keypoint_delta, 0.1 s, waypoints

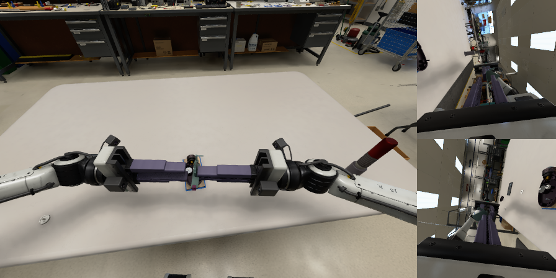R -13 321 190, -100 0 3, 0 100 0, 3. L -63 322 193, 100 -1 -3, -1 -100 0, 27. Base. Head 2 47. Camera 521, 0 73 68, 100 0 0

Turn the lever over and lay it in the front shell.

R500500500501504500501495500 L515498498501513500500490500 B500500500
